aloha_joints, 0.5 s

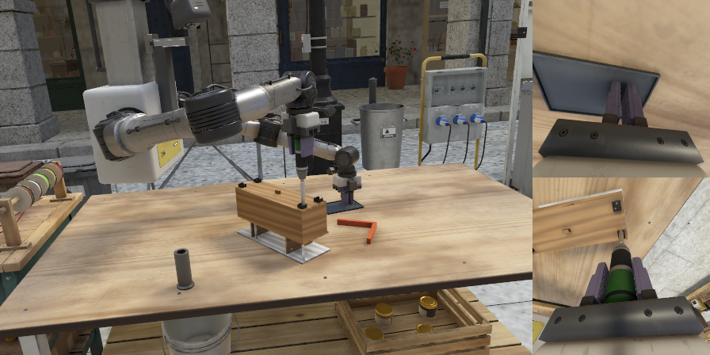R joints 105 37 -94 103 103 -92 18, 509 -150 329, 0 0 -100, 74 -67 0, 33. L joints 66 28 -78 54 72 -79 141, 654 277 15, -1 1 -100, 91 42 0, 7. Torso joints 302. Base. Camera 564 -1317 629, -13 94 -30, 99 11 -6
[1.149, 0.493, -1.357, 0.945, 1.255, -1.378, 2.457, 0.08, 1.831, 0.648, -1.634, 1.799, 1.800, -1.611, 0.315, 0.35, 0.302, 0.000, 0.000, 0.000]

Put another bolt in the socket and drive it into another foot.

[1.147, 0.492, -1.359, 0.945, 1.254, -1.378, 2.459, 0.09, 1.825, 0.647, -1.639, 1.804, 1.794, -1.606, 0.320, 0.01, 0.302, 0.000, 0.000, 0.000]
